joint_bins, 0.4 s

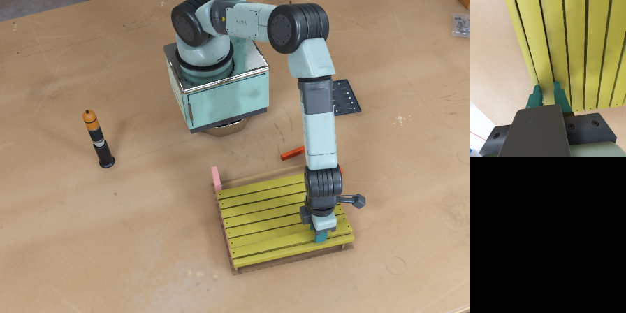R joints -26 61 -24 86 36 41 82, 541 80 79, 0 3 -100, -99 13 0, 26. Camera 1105 -281 1219, -60 17 -78, 33 94 -5

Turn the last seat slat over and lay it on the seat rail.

128 129 129 128 128 128 128 111
